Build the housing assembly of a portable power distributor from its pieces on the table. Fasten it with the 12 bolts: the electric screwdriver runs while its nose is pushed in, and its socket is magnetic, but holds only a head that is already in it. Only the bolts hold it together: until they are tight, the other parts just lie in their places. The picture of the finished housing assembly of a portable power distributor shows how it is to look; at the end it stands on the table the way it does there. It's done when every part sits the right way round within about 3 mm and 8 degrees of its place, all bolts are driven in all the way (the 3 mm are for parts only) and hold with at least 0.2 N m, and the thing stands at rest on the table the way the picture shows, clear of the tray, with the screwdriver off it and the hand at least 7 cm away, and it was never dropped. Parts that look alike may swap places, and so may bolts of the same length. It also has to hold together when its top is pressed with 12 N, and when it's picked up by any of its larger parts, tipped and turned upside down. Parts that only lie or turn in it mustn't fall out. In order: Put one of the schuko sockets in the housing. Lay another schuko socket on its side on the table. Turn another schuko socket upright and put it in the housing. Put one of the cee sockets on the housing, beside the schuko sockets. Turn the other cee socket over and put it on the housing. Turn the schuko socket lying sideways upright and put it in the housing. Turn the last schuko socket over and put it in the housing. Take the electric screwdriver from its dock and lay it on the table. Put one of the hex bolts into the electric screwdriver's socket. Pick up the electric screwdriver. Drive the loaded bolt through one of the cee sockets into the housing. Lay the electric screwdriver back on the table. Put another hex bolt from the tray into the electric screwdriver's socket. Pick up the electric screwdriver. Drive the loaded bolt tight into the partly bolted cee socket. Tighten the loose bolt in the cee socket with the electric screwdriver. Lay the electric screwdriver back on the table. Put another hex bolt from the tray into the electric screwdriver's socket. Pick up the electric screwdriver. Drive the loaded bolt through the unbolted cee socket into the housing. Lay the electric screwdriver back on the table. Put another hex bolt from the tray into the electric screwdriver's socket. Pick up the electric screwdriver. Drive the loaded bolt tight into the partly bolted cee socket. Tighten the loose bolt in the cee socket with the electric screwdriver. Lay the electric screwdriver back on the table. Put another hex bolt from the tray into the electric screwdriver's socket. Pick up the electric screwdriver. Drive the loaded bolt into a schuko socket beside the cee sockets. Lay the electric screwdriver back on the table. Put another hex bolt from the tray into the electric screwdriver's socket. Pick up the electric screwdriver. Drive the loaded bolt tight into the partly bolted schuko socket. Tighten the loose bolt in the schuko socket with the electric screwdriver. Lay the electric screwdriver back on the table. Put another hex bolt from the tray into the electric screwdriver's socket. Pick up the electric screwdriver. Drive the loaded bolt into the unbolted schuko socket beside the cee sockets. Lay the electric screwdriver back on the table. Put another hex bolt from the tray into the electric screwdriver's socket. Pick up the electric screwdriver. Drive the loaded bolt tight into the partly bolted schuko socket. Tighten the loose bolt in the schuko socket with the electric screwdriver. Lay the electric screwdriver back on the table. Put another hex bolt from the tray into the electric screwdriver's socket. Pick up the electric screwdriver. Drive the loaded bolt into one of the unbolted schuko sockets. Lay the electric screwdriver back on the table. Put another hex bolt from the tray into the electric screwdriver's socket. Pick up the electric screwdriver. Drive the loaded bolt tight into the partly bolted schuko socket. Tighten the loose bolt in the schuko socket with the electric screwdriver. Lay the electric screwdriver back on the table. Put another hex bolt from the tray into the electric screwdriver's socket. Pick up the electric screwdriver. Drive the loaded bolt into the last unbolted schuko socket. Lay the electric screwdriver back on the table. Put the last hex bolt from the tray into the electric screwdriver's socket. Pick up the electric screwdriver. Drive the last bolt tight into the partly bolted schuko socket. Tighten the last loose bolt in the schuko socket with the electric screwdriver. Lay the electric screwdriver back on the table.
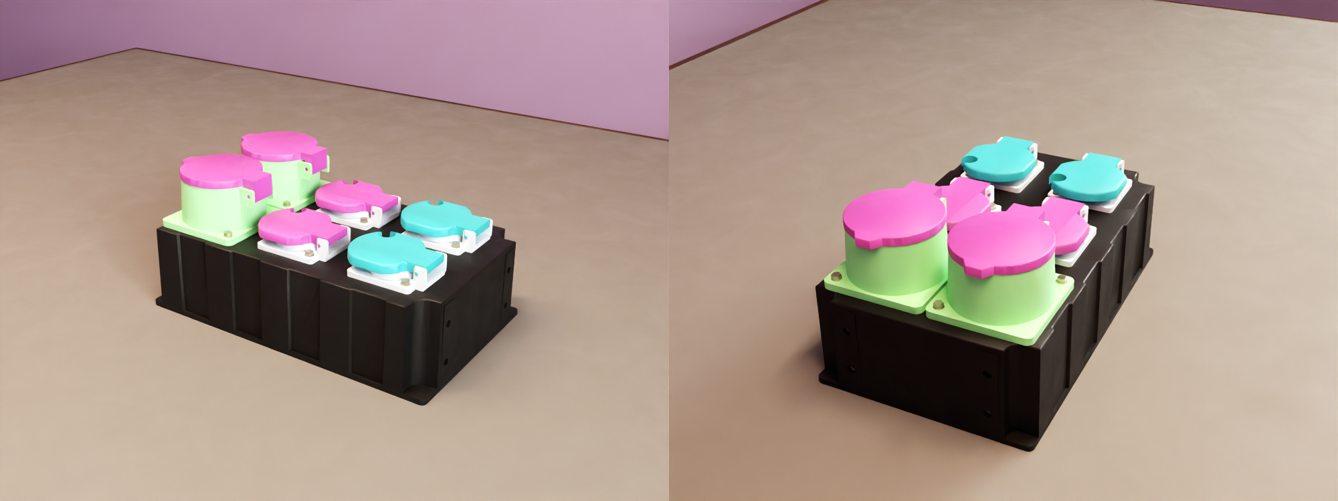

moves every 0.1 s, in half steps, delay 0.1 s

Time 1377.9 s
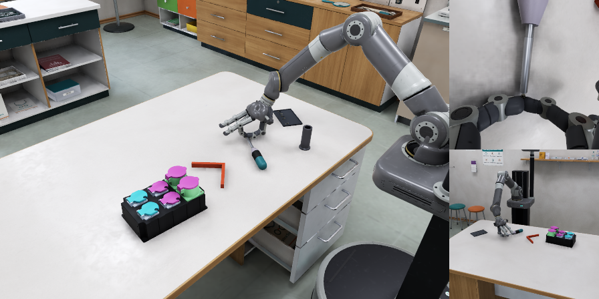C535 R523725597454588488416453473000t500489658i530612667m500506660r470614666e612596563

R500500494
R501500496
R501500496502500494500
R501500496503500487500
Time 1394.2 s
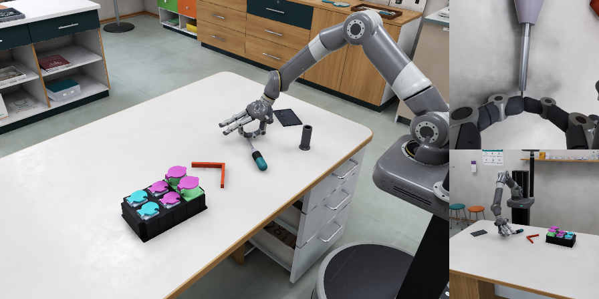C535 R523724596455588488415453475000t500489658i530612666m500506660r470614666e612595561

Rt500494500i500511492m500508500r500505496
Rt500494500i500507494r500505496
Rr500505496
Rt500498500i500502498r500505495
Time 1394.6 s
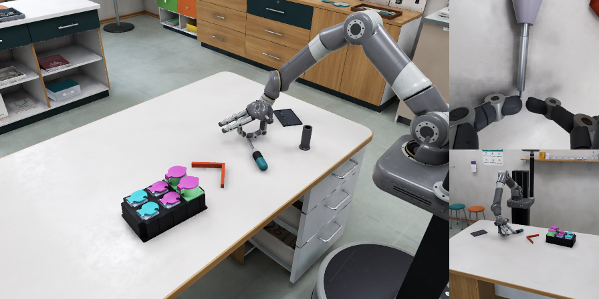C535 R523724596455588488415453475006t500484658i530623658m500513660r470619662e612595561

Rm500501500r500505496
R502496501
R500492503
R499482504r500504496
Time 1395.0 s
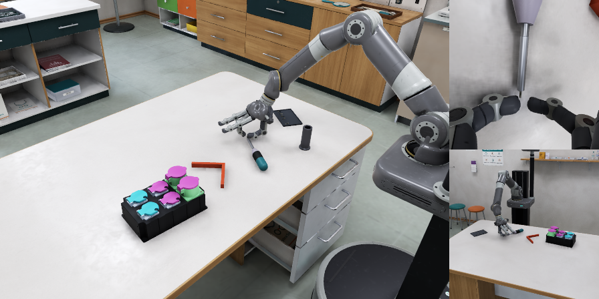C535 R523724596455588488415453475009t500482658i530622659m500515660r470622660e612595561

R500464503
R500452503i500503497
R500456500r500504496
R500470500
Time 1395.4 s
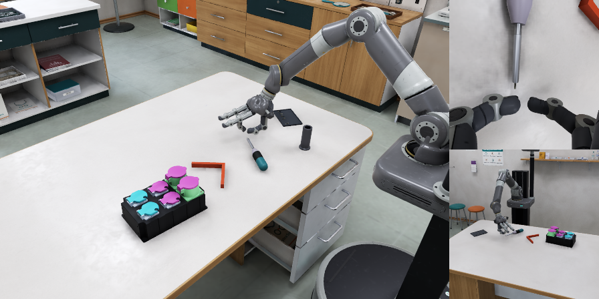C535 R523717597455588488415453475010t500482658i530622659m500515660r470622660e614591559

R500486500
hold
hold
hold
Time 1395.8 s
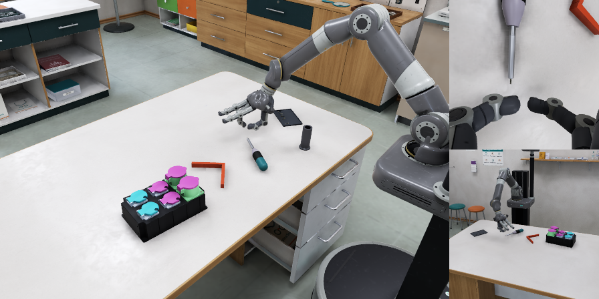C535 R523713596455588488415453475010t500482658i530622659m500515660r470622660e614589557

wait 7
Rr500503497
Rt500492508i500499500m500509507r500498501
Rt500471519i500491507m500532519r500492506
Rt500443521i500481513m500552520r500483512
Rt500437511i500476513m500559510r500478512
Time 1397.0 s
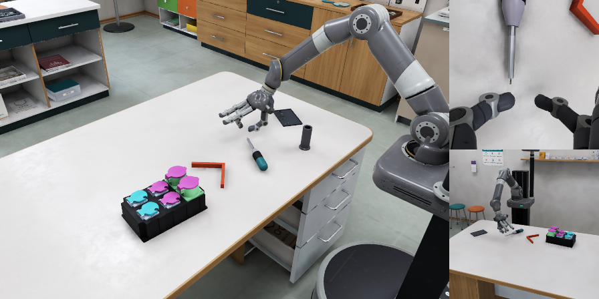C535 R523713596455588488415453475045t500467671i530613666m500535675r470612667e614589557

Ri500483508r500486507
Rt500476496
Rt500488496i500497500m500511497r500495501
Rr500496501
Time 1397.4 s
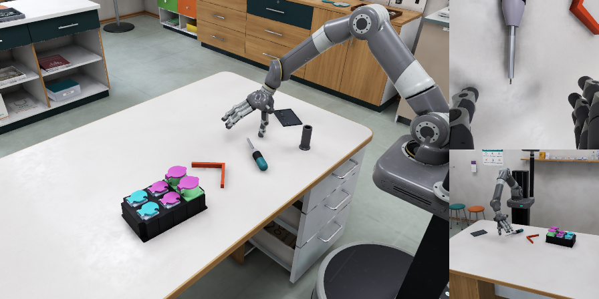C535 R523713596455588488415453475148t500413678i530592678m500584680r470594677e614589557

hold
hold
hold
R500498500t500504500i500495501m500496500r500496500
R501494496t500512500i500487501m500488500r500488500
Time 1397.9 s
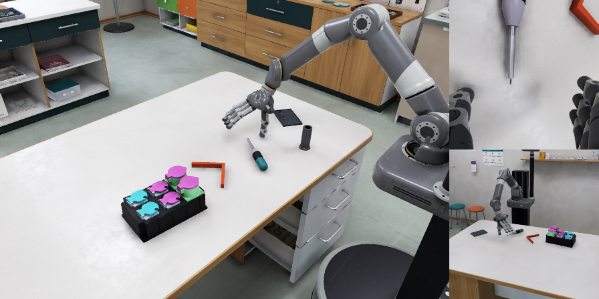C535 R523713596455588488415453475152t500408676i530590678m500590678r470590678e614589557

R503490487501500496500t500512500i500488500m500488500r500488500
R506486471502500491500t500510499i500490499m500489499r500489499
R509484455503500487500t500507499i500490499m500489499r500489499
R514488439505502481500t500506500i500489500m500489500r500489500
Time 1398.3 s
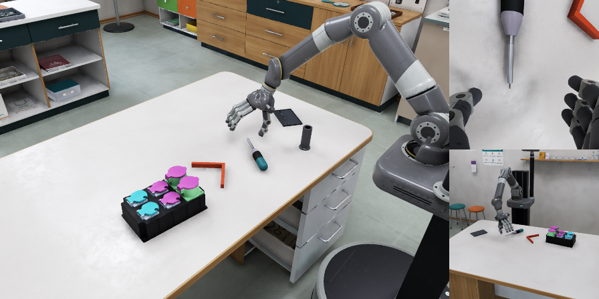C535 R524711592458590489413457474130t500422676i530575678m500574678r470575678e614587554

R520492426508502475500t500506500i500488500m500488500r500487500
R520496417507500472500t500507500i500487500m500487500r500487500
R519502415506502471500t500508500i500488500m500488500r500488500
R521504416507502470500t500509500i500488500m500488500r500487500
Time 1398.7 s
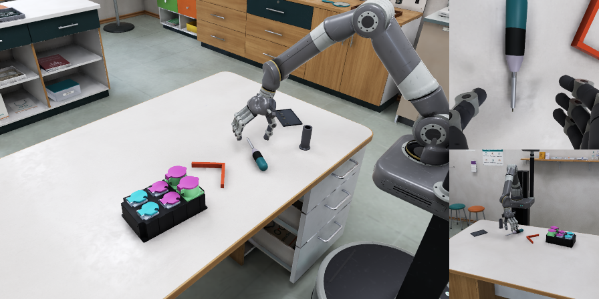C535 R529710573477597494406476474104t500430676i530558678m500557678r470558678e608580535

R521502416507500472500t500510499i500488500m500488500r500487500
R516502425506500474500t500510500i500488500m500488500r500488500e477500431
R511502437505502478500t500511500i500488500m500488500r500488500
R509504455503502484500t500511500i500490500m500495500r500495500
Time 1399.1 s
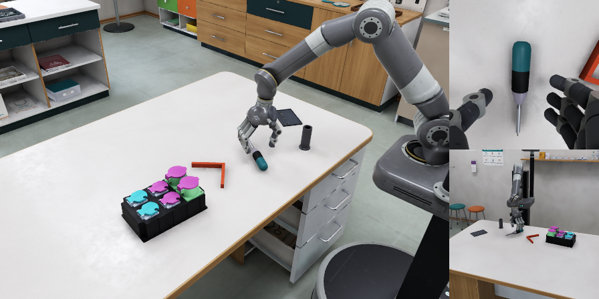C535 R533710557495600499404495474080t500440676i530544678m500543678r470543678e604579520

R508502475502500488500t500511500i500495500m500495500r500495500
R504502493t500511500i500497500m500497500
R500502497t500512500i500498500m500497500
Rt500502500
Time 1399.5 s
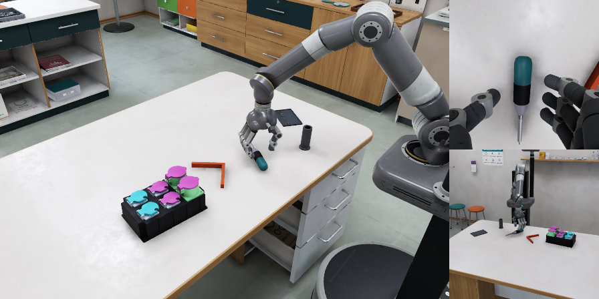C535 R534710554500600500403500474064t500451676i530539678m500539678r470539678e603580518

Rt500509498i500494499m500493499r500494499
Rt500518496i500489498m500489498r500489498
Rt500522495i500488498m500488498r500488498
Rt500499501i500504501m500505501r500504501
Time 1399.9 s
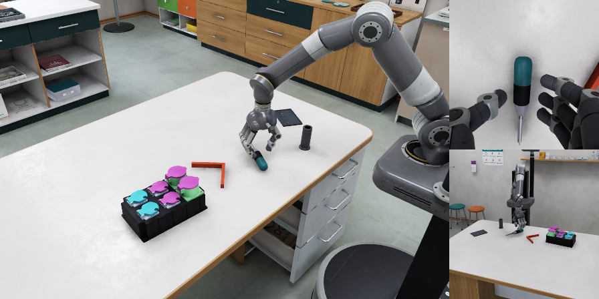C535 R534710554500600500403500474043t500465674i530531677m500531677r470531677e602580518

hold
hold
hold
Ri500502500m500501500
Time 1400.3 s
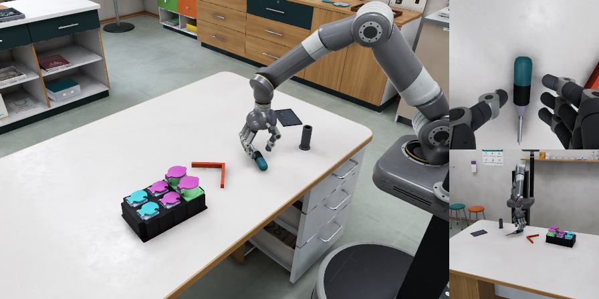C535 R534710554500600500403500474053t500461675i530536678m500537678r470537678e602580518

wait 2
R500506500
R503514500
R503524500
R502534501
